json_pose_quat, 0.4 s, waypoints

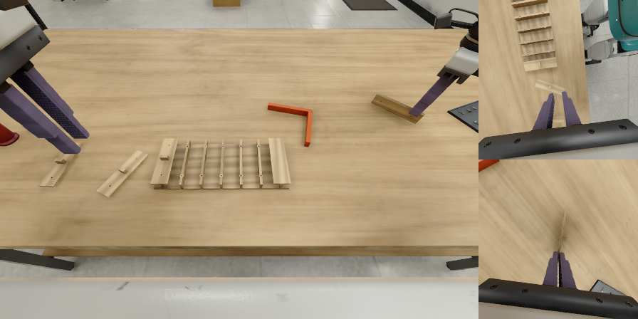R 563 -492 45, 0 0 -100, 69 -73 0, 4. L 350 268 168, 0 0 -100, -100 0 0, 21. Base. Camera 142 0 405, 58 0 -82, 0 -100 0
{"right": {"position": [0.563, -0.492, 0.045], "rotation": [0.001, -0.929, -0.369, 0.000], "gripper": 0.004}, "left": {"position": [0.350, 0.268, 0.168], "rotation": [0.002, -0.708, 0.707, -0.001], "gripper": 0.021}, "base": [0.000, 0.000, 0.000]}

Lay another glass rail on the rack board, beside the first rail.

{"right": {"position": [0.561, -0.474, 0.098], "rotation": [0.002, -0.914, -0.404, -0.028]}}
